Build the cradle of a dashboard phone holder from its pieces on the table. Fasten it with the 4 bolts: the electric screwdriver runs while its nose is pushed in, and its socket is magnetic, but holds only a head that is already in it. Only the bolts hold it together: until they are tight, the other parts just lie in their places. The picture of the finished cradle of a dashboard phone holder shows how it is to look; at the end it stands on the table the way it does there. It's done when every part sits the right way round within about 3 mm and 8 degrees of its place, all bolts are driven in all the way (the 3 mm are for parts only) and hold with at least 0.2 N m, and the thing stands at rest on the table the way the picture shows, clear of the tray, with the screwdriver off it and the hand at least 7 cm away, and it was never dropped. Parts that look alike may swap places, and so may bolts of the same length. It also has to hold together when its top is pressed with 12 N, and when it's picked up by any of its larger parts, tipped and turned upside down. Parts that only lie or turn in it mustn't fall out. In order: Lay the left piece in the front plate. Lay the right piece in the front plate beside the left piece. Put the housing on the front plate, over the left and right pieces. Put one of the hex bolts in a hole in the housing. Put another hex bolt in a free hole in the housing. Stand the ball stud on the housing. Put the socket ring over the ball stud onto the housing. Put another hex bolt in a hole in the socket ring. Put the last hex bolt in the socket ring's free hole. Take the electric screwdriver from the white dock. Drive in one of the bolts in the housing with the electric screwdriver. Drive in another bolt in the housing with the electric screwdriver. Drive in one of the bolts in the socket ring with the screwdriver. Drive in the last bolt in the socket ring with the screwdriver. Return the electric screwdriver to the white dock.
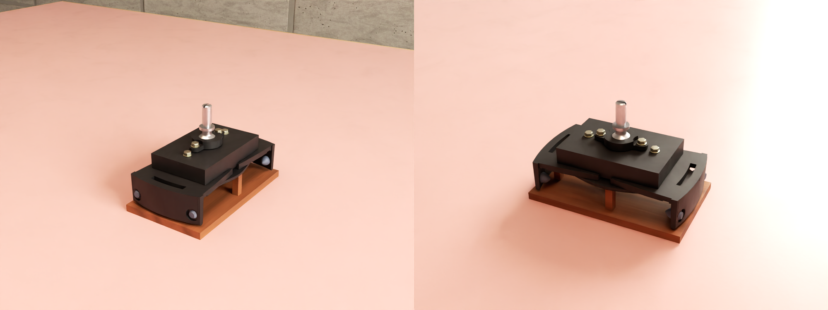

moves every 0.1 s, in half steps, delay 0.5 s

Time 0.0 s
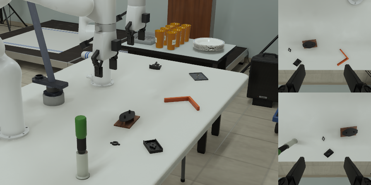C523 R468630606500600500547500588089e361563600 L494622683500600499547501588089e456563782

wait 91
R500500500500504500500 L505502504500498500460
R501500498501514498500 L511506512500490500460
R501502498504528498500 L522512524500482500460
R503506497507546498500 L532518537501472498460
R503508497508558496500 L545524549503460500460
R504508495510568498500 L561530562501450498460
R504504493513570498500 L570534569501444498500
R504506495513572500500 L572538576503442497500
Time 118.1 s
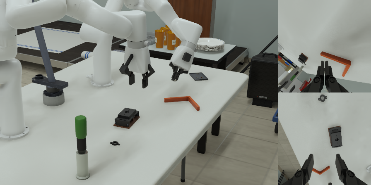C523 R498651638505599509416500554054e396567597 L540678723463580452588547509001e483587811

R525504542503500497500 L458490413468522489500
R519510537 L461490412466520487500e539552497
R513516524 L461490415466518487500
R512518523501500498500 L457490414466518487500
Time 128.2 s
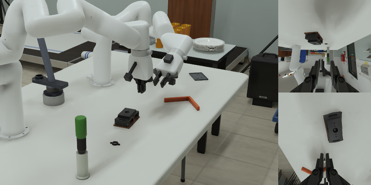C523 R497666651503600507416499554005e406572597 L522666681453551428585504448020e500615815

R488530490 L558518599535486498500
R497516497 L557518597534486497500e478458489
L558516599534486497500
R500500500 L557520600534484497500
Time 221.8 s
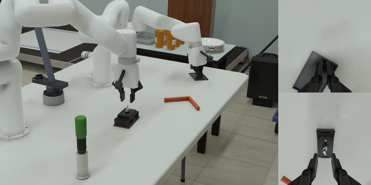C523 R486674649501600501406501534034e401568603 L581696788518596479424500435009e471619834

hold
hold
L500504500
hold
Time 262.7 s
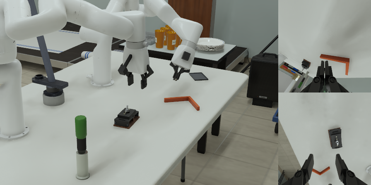C523 R497651636505600509416499554054e398572587 L542678725464582456593537493002e484596817

R524506543503500497500 L453484395465516492500e544556485
R520514535504500498500 L451486396465516492500
R517518527 L455488402465514492500
R512524520501500498500 L457490411468512491500e540556471
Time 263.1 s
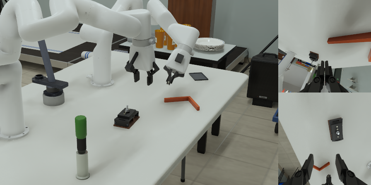C523 R504652648506599511416499554054e408575592 L531675702458570442590530469002e493608818

R507528516 L463492429474508491500
R505532510 L474494450481506495500
R503534505 L483496465487504497500
R502526504 L496500483
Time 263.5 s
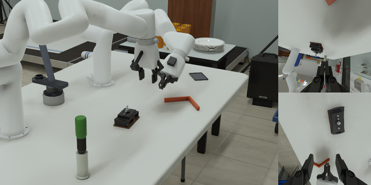C523 R509653656507599513416499554054e414578594 L522672681453557432587515452002e503619813

R503522503
R503520503 L500500500498500499500
R500518503 L502500501
hold
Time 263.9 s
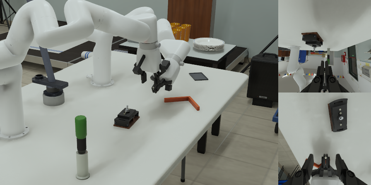C523 R510659659507599513416499554054e417580595 L514670667451547427584502445002e508626809

R500502500
hold
R500500500 L500500500
hold
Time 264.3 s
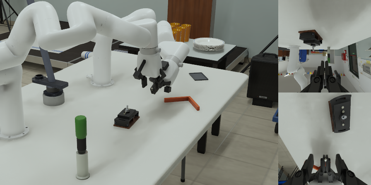C523 R511663659508599513416499554054e418582594 L514670666451546426584500445002e508627809

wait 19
R500500500500500500460
R499500502
R499498504
R500498506
hold
hold
hold
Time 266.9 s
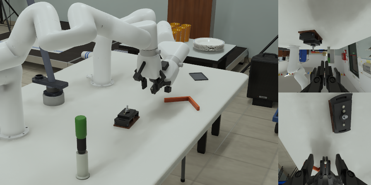C523 R511665660508599513416500554054e419582594 L514670666451546426584500445002e508627809

R500500500500500500478
hold
hold
hold
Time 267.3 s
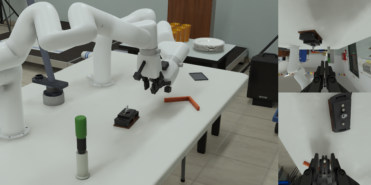C523 R511664660508599513416500554022e419582595 L514670666451546426584500445002e508627809

hold
hold
hold
hold
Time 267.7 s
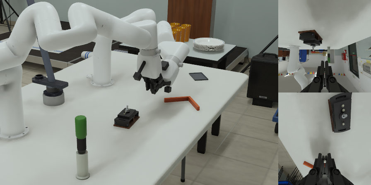C523 R511664660508599513416499554007e419582595 L514670666451546426584500445002e508627809

hold
hold
hold
hold
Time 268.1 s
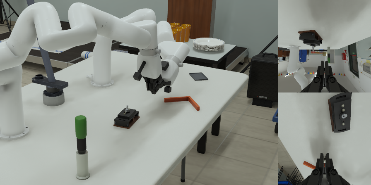C523 R511664660508599513416500554005e419582595 L514670666451546426584500445002e508627809

hold
L500500500500500500524
hold
hold
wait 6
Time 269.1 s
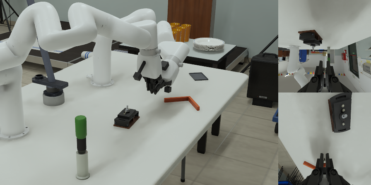C523 R511664660508599513416500554005e419582595 L514670666451546426584500445019e508627809

hold
hold
hold
hold
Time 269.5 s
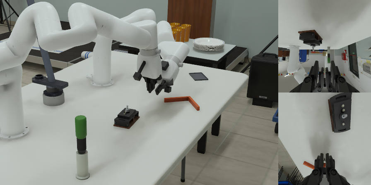C523 R511664660508599513416500554005e419582595 L514670666451546426584500445030e508627809

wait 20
R498498499500498500500 L500498503
R497490497498492499500 L510490513
R494484498498484499500 L519482527500500500496
R491486498495468496500 L529474543501502496500e476494529
R487496497494450495500 L527472552502506488500
R483504496494438495500 L520476548504510477506
R484508494491432495500 L509486539506516468500
R483508496491430495500e504516477 L499492533508520465500e485466508
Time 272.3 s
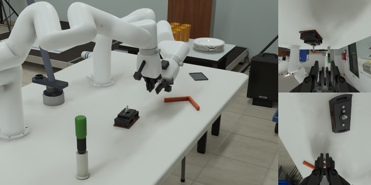C523 R510663660508599513413501549005e418581594 L516668669452546426584500445030e507626811

R480508499491428495500 L501494530510520464500
R483508496491430495500 L497494529508522465500
R483508499493428496500 L495494527508522465500
R481510497493428496500 L498496530510522467500
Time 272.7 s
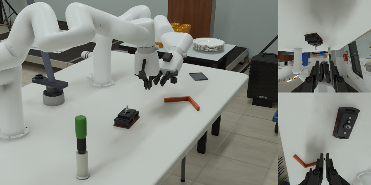C523 R507663659507599511401506511005e417582591 L520664678454555430579490440026e501622816

R485508493493430496500 L495494527510524469500
R483508496493430496500 L500494528510526469500e489478501
R481508497491428498500 L498494530512526471500
R483508496491428498500 L497494529512528471500
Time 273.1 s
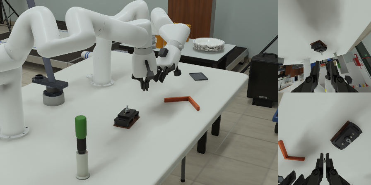C523 R503664659506599508409509460005e418585587 L520663684461569440565475429026e498615817

R481508497493430499500e504518483 L498494530513526472500
R480508496493430499500 L498494530515528473500
R481510497493430499500 L497494529515530473500
R484508497494430500500 L497494529515530476500e493482496
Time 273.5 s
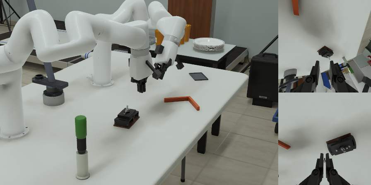C523 R499666658505600505440507420005e418588584 L519662690468581452545468417026e495609817

R481510497494428500500 L498494530515530476500
R484508494494430500500 L498494530515530479500
R483508499494430500500e504518485 L498492527517530480500
R483510496493428502500 L498492527520530480500
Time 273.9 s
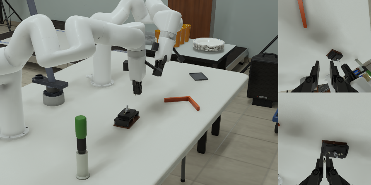C523 R496668657504600503480504402005e419590581 L518661696475590464524469408026e493605817

R484512494493430502500 L499492526520530480500
R484518497496438502500 L498492527520532483500e499484489
R484528497496448502500 L498492527519532484500
R493532496497468500500 L499492523516526487500
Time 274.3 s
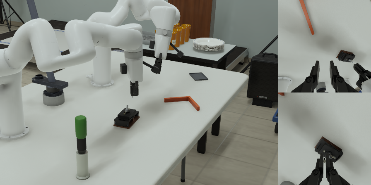C523 R492670656503600501537499407005e419594577 L518659702485597479496478402026e490600816

R497528500498482499500 L500494518513518490500
R500518500500494500500 L499498510508510496500
L499500504504504498500
hold
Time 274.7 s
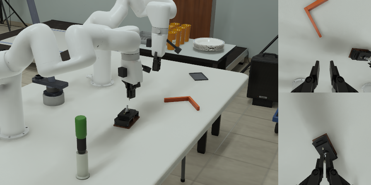C523 R489673655502600498573497431005e420598575 L517658708495600494473493404026e489597814

hold
hold
hold
hold
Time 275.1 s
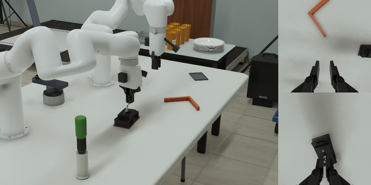C523 R488677655502600498578497438005e420599575 L517657710499600501464500407026e489595813

hold
hold
hold
hold
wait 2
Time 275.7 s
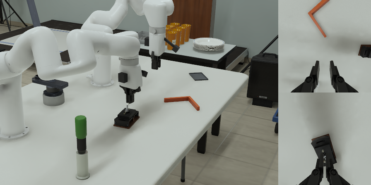C523 R488677655502600498578497437005e420599575 L517657710500600501464501407026e489594813

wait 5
R497502500
R497510500
R497518500
R497524500
R497522500e505514497
R500514500
hold
hold
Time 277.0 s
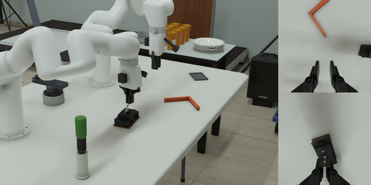C523 R488679655502600498578497437005e421599575 L517657710500600501464501407026e489594813

hold
hold
R499502502
R499506502
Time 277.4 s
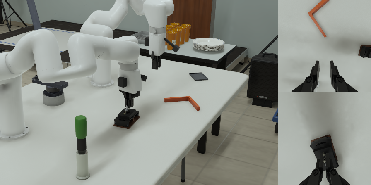C523 R488682655502600498578497437005e421601574 L517657710500600501464501407026e489594813

R499508502
R500506500
R500504500
R500504500
R500504500
R500504500
